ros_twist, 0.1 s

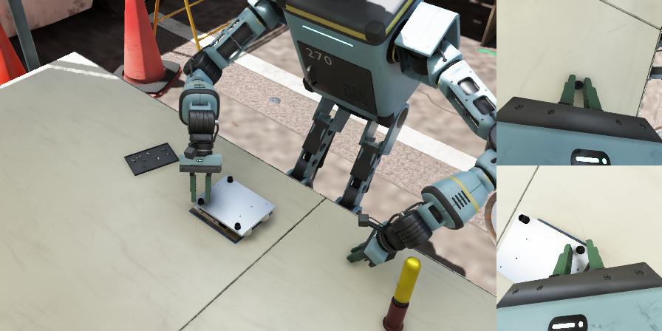R 630 -54 63, 43 37 -82, 64 -77 0, 27. L 478 358 16, 10 -56 -82, -99 -17 0, 16. Base. Camera 1340 746 1136, -56 -49 -67, -66 75 0

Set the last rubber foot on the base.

right_twist: {linear: {x: 0.000, y: 0.000, z: 0.000}, angular: {x: 0.00, y: 0.00, z: 0.00}}
right_gripper: {position: 0.026}
left_twist: {linear: {x: 0.000, y: 0.000, z: 0.000}, angular: {x: 0.00, y: 0.00, z: 0.00}}
left_gripper: {position: 0.011}
cmd_vel: {linear: {x: 0.000, y: 0.000}, angular: {z: 0.00}}
